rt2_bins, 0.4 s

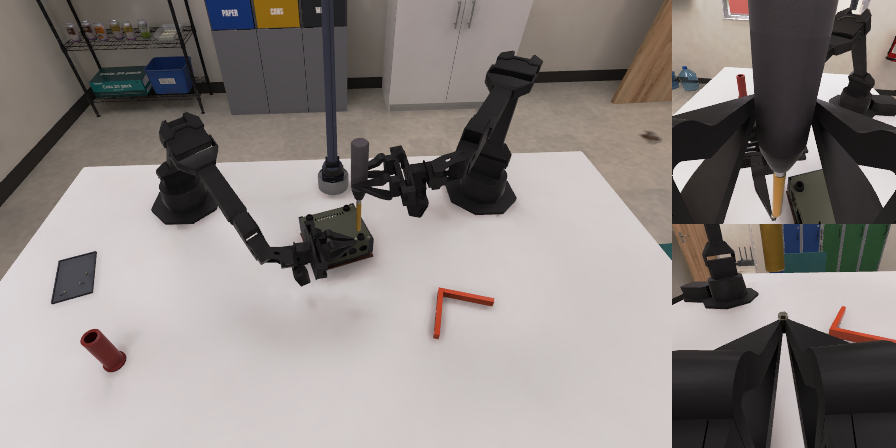R 386 41 145, -23 97 -11, 97 23 0, 2. L 378 52 325, 4 -99 -12, -100 -4 -1, 35. Camera 974 6 810, -70 0 -71, 2 100 -2

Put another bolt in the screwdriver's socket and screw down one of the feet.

0 128 132 132 128 129 127 255 129 129 128 127 126 128 160
